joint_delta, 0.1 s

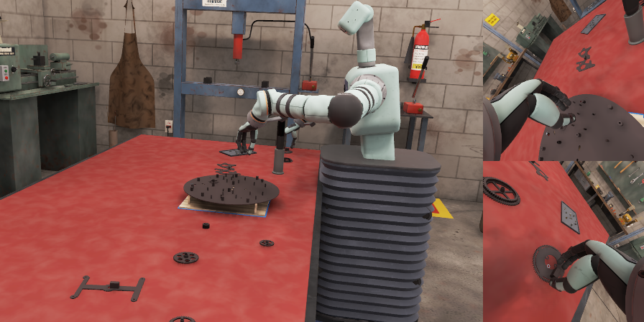R joints -19 47 22 120 82 -72 4, 342 -431 24, 0 0 -100, 95 30 0, 27, tips 13 20 104, 20 59 106, 5 59 105. L joints 29 86 -23 125 96 -58 22, 441 278 150, 1 -1 -100, -77 64 -1, 15, tips 13 -26 105, 20 -53 105, 5 -53 105. Torso joints 208. Base. Camera 229 1779 501, 15 -96 -25, -99 -16 5

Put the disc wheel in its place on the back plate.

R504493492491491507490501t500500500i500500500m500500500 L500500500500500500500501t500501500i500500501m500500500 B500500500
